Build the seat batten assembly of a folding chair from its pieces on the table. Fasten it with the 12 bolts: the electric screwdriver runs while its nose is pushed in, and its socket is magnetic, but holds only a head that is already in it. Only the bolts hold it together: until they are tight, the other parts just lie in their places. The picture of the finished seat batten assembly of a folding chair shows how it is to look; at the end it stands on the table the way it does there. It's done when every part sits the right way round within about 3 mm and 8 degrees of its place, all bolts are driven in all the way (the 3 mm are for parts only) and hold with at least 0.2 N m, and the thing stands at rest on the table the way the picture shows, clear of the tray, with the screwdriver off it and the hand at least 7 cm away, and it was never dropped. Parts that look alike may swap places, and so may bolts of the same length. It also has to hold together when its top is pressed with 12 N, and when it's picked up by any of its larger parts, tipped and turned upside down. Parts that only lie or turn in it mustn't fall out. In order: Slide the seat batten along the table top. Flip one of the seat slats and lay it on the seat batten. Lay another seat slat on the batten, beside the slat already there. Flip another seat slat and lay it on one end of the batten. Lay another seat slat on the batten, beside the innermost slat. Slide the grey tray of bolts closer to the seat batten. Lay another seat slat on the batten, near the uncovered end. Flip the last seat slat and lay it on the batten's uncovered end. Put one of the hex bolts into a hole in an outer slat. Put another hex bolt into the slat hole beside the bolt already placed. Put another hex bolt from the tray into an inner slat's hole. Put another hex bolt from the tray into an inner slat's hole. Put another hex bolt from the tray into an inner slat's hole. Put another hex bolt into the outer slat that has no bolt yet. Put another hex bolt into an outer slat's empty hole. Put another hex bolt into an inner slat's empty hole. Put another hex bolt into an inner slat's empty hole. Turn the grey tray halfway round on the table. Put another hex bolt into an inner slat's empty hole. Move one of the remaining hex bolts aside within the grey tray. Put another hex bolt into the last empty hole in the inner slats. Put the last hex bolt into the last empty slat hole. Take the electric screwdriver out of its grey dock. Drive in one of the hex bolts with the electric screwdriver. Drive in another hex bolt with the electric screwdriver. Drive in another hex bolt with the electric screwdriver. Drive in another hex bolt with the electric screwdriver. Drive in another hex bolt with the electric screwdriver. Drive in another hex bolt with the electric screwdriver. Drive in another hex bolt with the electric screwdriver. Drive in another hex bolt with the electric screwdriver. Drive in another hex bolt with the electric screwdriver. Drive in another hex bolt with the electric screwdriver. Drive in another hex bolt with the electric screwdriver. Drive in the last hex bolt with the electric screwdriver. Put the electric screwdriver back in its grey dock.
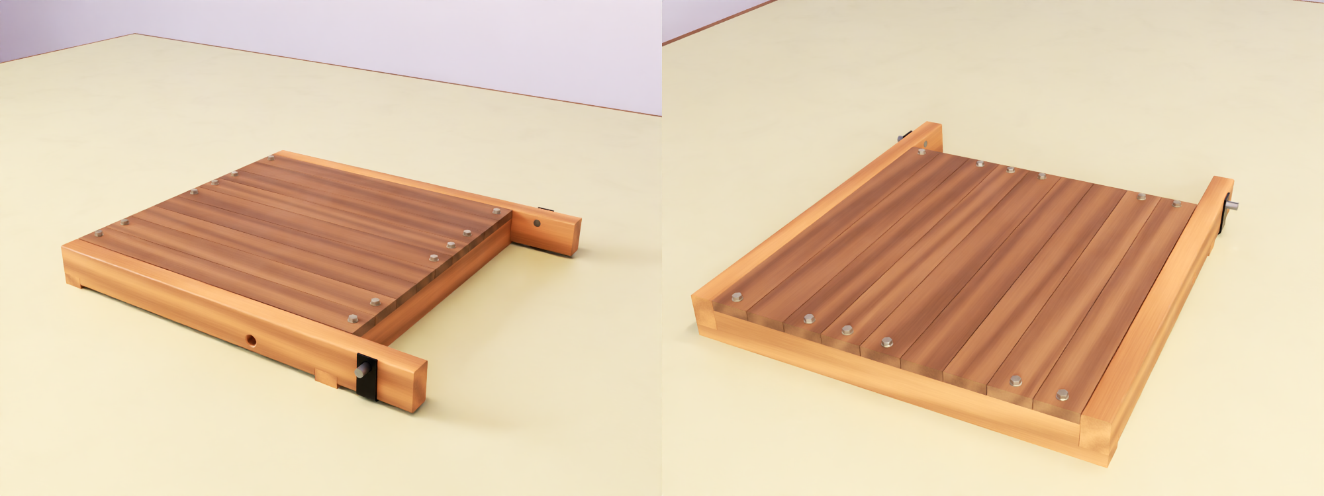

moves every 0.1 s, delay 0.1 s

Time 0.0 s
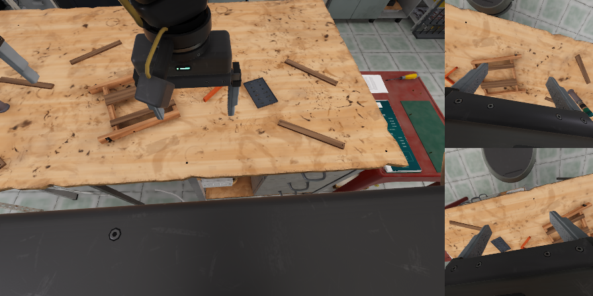C565 R487570298500600500400500494110e547490314 L394570317500600500400500494110e371481260

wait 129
R503502501500503500500 L497501499501499499500e493506498
R507504503500507500500e508499501 L491504497501498498500
R512508504500513501500e515497501 L482508494503497497500
R517512505500519502500 L473511492505495496500
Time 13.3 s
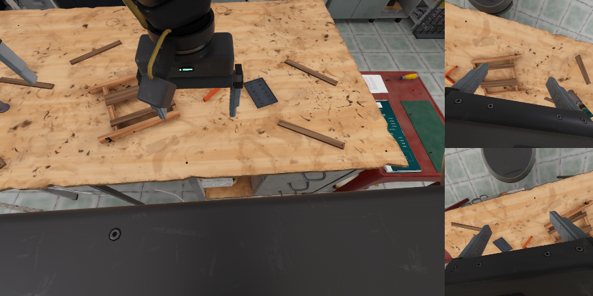C565 R489571299500600500400500501110e550490314 L391571317502600501400502492110e366485257

R523515507499525502500 L464511488506493494500
R528518510499530502500 L456512486507492493500
R529519511499533502500e532515512 L458517486507492492500
R529520511499533502500 L464524486506493491500
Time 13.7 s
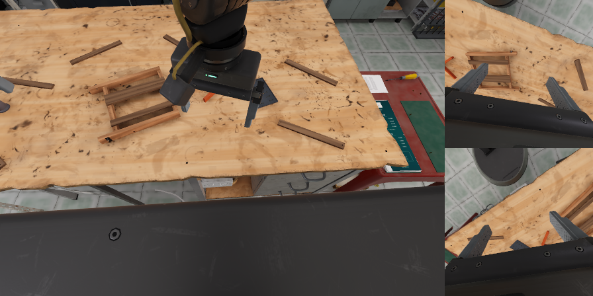C565 R499578302497600500408497539110e562496320 L375576312511599511402512483110e351500242

R529521511499533502500 L473533488505495491500e475549471
R531523511499534502500 L480541489505497490500e481545474
R533523512499534502500 L490545492504499490500
R534521512499533502500e535513503 L499546495504502490500
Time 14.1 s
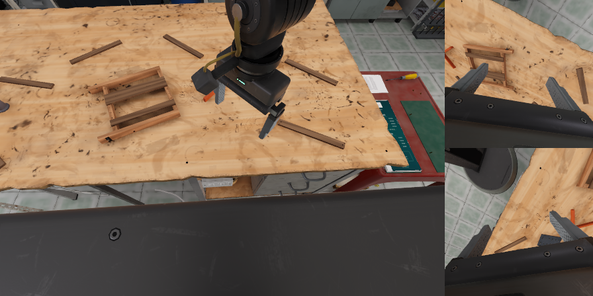C565 R512587307494600501437496577110e576503323 L365590307524595519407528479110e343520231

R533520512499533502500e535505496 L508546499503504491500
R533519512500534502500 L515546503503506492500
R533520512500533502500 L522546507503508493500
R533521512499533502500e532517499 L527547510502510494500
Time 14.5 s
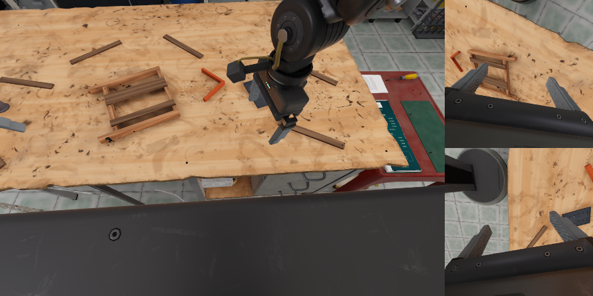C565 R524594311491600503475495597110e587506322 L368607307537591521410540485110e340532231

R532523511498533501500 L531545514502511495500
R531523510498533500500 L533540516502513496500e504573527
R532522510498533500500 L537535518502515497500e509563533
R535521511499533500500 L541529519502517499500e512546539
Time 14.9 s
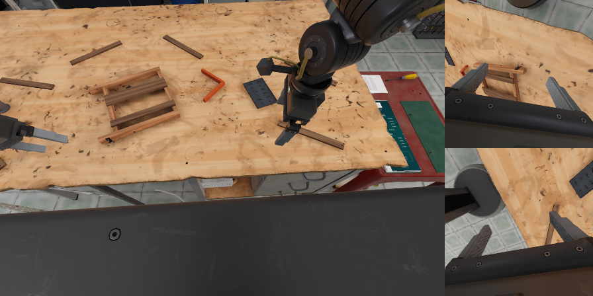C565 R537604315492600505522497597110e599514322 L380626312547586517412548501110e339558239

R536520512498533499500 L543523520503518501500e514531543
R535521511498534499500 L543521520503520502500e515521546
R532521510498534499500 L542517520504523505500e517513551
R531522510498533499500 L539512520504525508492e520505554
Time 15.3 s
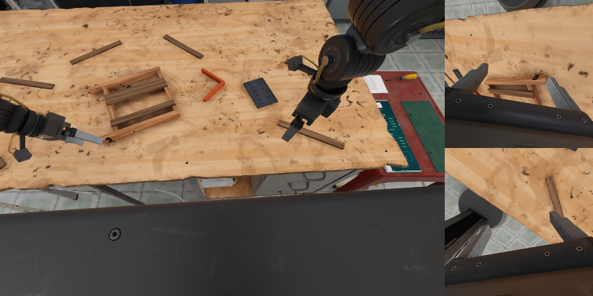C565 R553613321495600505570500571110e614524317 L399638321550586506417547529110e346574262

R532522511498533499500 L535506522505527511500e523495558
R532523512498533499500 L528503525506528513473e526486559
R531522511498533500500 L517501528506527516500e528479556
R531520510498533500500 L509501530506527518468e531473554
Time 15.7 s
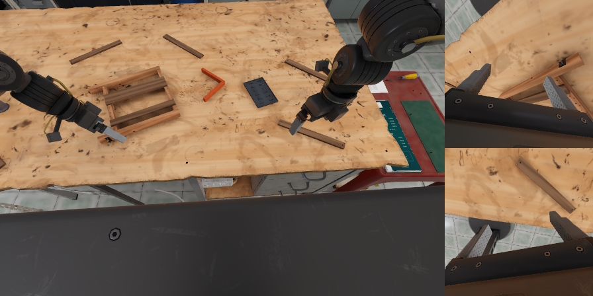C565 R564621325498600503593501536110e621530313 L412640329539592497427533559093e354572280

R530519508498531499500 L501502529507525519500e530471547
R527517507498526499500 L497504526507522519482e528473538
R521513505499520499500 L495506521506517516500e524479528
R514508504500514499500 L496507517504513512500e519485521
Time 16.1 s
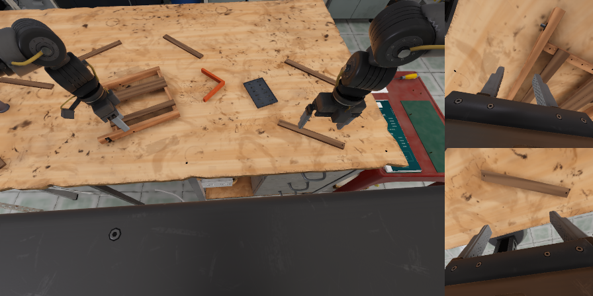C565 R578631328499600500599501489110e630537307 L413642342509600497450507586051e369559303

R506503502500507500500 L497508510502508507500e512491513
R502501500e501501499 L498508504
L500503501501501501500
hold
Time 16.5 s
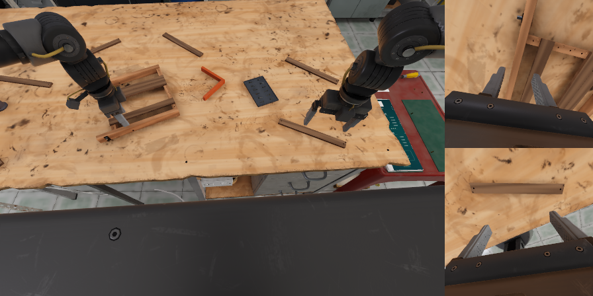C565 R580632329500600500598500479110e631537306 L412644346500600499459501591051e372556306

hold
hold
hold
hold
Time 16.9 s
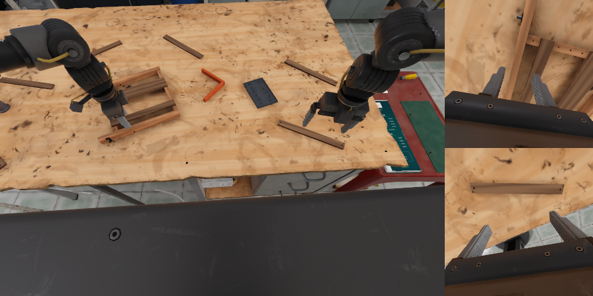C565 R580632329500600500598500480110e631538306 L412645346500600500459500591051e372557306

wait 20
L500504499500500500491
L501510498e501499501
L502517497500500500481
L503522497
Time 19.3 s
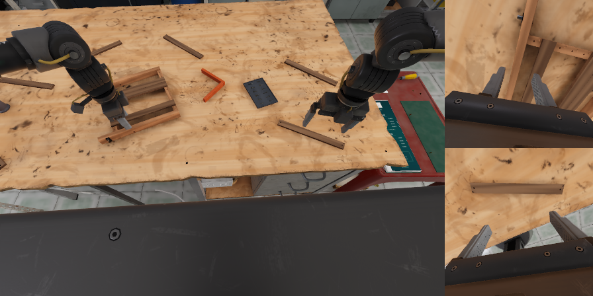C565 R580632329500600500598500480110e631538306 L413648346500600500459500591041e373557307

L502523497e504510501
L500517498
L499509500
L500504500
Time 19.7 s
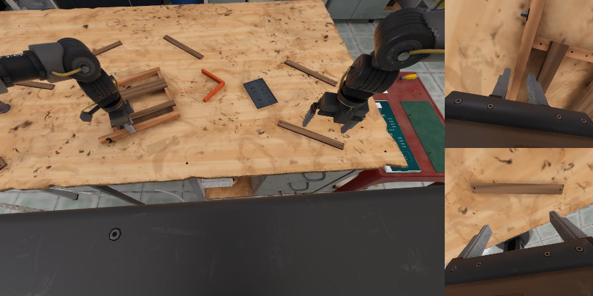C565 R580633329500600500598500480110e631539306 L413657345500600500459500591032e374561307

hold
L501500500500501500476
hold
hold
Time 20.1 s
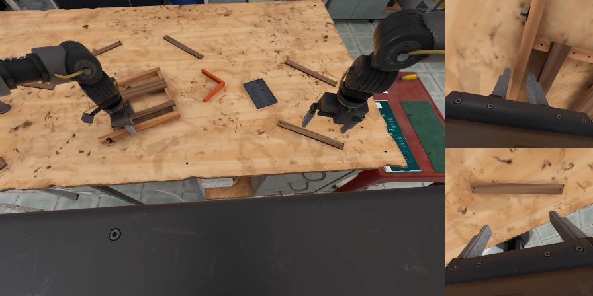C565 R580633329500600500598500480110e631539307 L413657345500600500459500591032e374562307

hold
hold
hold
hold
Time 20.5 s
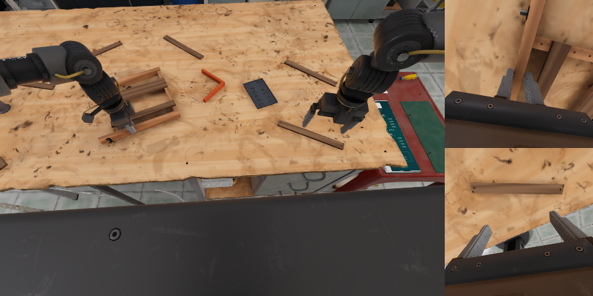C565 R580633329500600500598500480110e631539307 L413658345500600500460500591016e374562307

L499499500
hold
hold
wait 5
L500499497
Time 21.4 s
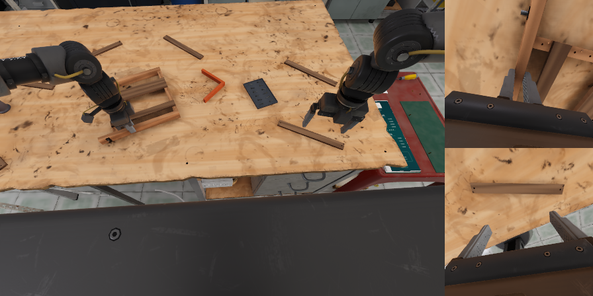C565 R580633329500600500598500480110e631539306 L413657345500600500460500592017e374562307

L501499495
L501499490
L501499485
L501499481
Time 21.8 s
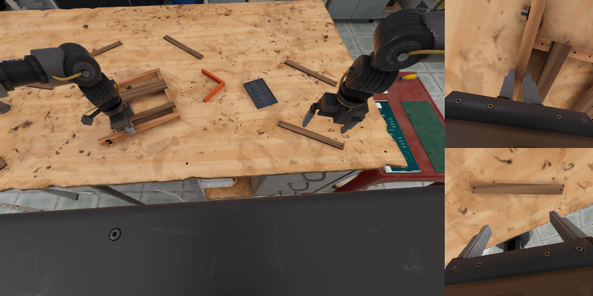C565 R580633329500600500598500480110e631539306 L413657341500600500459500591017e373562305

L501499478
L502499477
L502499478
L502500478
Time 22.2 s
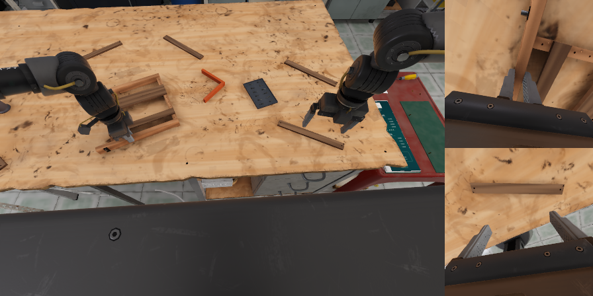C565 R580633329500600500598500480110e631539306 L414657332500600500459500591017e369562302

L501500478
L501501477
L501501477
L501501477
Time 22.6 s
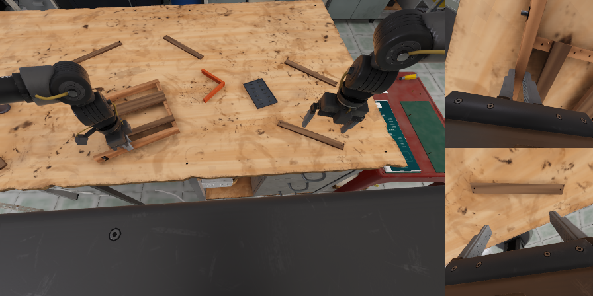C565 R580633329500600500598500480110e631539306 L414657324499600501459499591017e366563299

L500500480
L500500485
L501500489
L501500494
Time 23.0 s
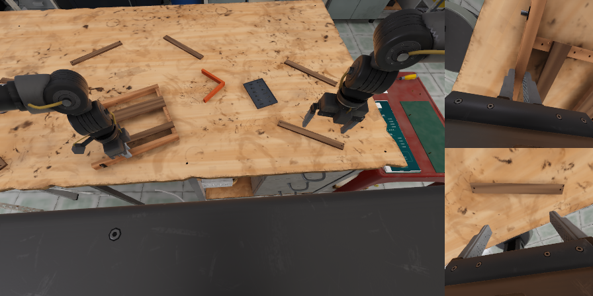C565 R580633329500600500598500480110e631539306 L414657319500600500460500592017e364564297

L501500497499500500515
hold
hold
hold
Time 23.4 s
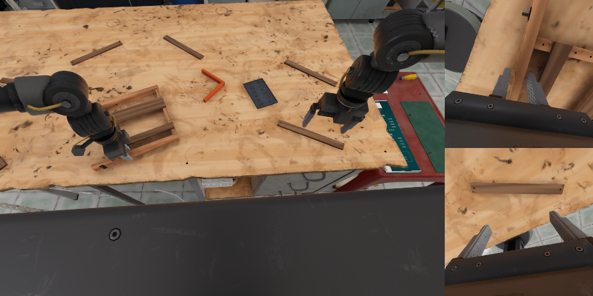C565 R580633329500600500598500480110e631539307 L415657317500600500460500591032e364564297

hold
hold
L500500500
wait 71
L500499500
R499501502500497500500 L499496500e499494500
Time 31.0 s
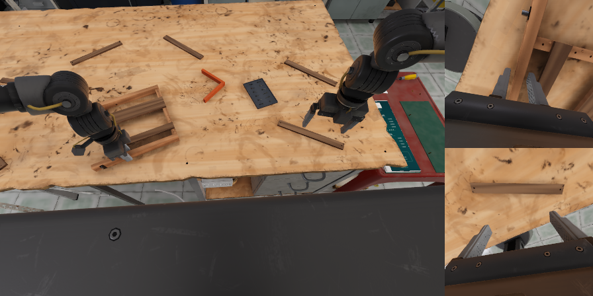C565 R580633329500600500598500480110e631539307 L415657318500600500460500591032e364564297

R497503504500492500500 L499492501
R495506506500484500500 L499487501500503500500
R494509508500478500500 L499484500500508500500e498484501
R493512511500473500500 L498481501500515500500e498477502
